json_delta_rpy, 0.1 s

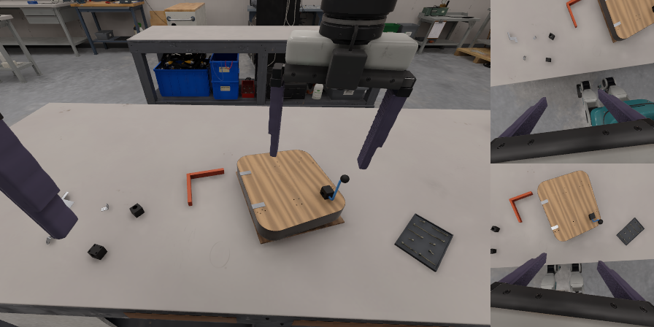R 432 -105 331, 1 -1 -100, -20 -98 1, 127. L 271 256 364, 0 0 -100, 0 -100 0, 128. Base. Camera 154 3 546, 76 2 -65, 3 -100 0

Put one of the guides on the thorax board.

{"right": {"position": {"x": -1.8, "y": -19.6, "z": -9.2}, "rotation": {"roll": -0.3, "pitch": -0.2, "yaw": -2.4}, "grip": 0.88}}
